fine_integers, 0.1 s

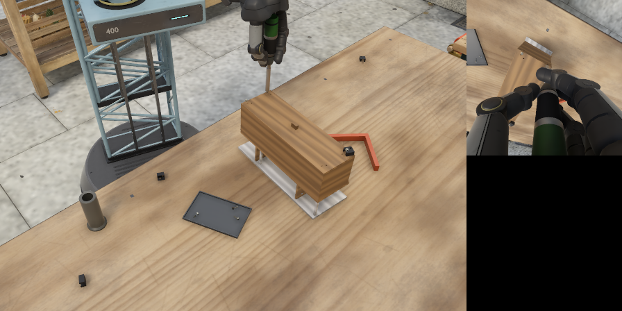R 527 266 1043, 12 9 -99, -64 77 0, 23, tips 0 -19 176, 30 -4 174, 0 28 178, -30 0 177. Base. Camera 1377 -184 1638, -65 28 -71, 39 92 0
52679,26552,104251,-10248,28155,728,2338,0,-1858,17566,3034,-382,17389,0,2810,17804,-3034,38,17689,0,0,0

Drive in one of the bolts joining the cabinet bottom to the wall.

52673,26556,104276,-10247,28157,742,869,0,-373,16952,3034,-396,17390,0,620,17101,-3034,-66,17674,4,3,-2
